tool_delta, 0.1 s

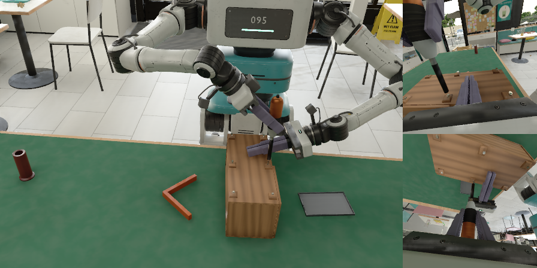R 206 528 811, 71 70 6, -8 0 100, 33. L 158 661 863, -96 29 -7, -7 1 100, 2. Base. Camera 813, 1 57 82, 100 -1 0

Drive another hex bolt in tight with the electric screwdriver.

R500499500500500500490 L489500501500497499504 B500500500
